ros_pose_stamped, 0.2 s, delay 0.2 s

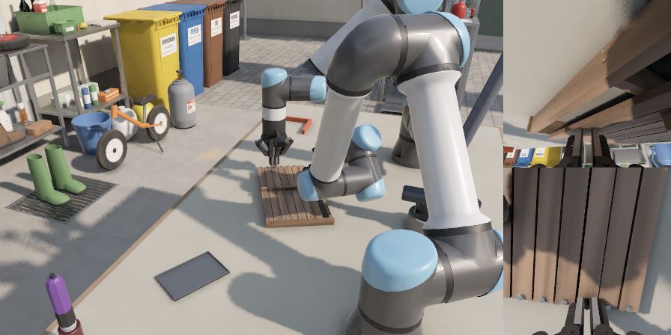R 487 -144 816, -1 0 -100, 84 54 -1, 5. L 360 -106 811, 64 -37 -68, 50 87 0, 8. Camera 72 1046 1454, 34 -82 -47, -93 -38 -2
right_pose: {position: {x: 0.4872, y: -0.1440, z: 0.8160}, orientation: {x: -0.481, y: -0.876, z: 0.001, w: 0.006}}
right_gripper: {position: 0.0054}
left_pose: {position: {x: 0.3598, y: -0.1062, z: 0.8105}, orientation: {x: 0.235, y: 0.885, z: -0.104, w: 0.387}}
left_gripper: {position: 0.0080}

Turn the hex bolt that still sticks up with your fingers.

right_pose: {position: {x: 0.4881, y: -0.1458, z: 0.8162}, orientation: {x: -0.482, y: -0.876, z: 0.004, w: 0.002}}
right_gripper: {position: 0.0000}
left_pose: {position: {x: 0.3600, y: -0.1061, z: 0.7948}, orientation: {x: 0.238, y: 0.890, z: -0.100, w: 0.375}}
left_gripper: {position: 0.0085}
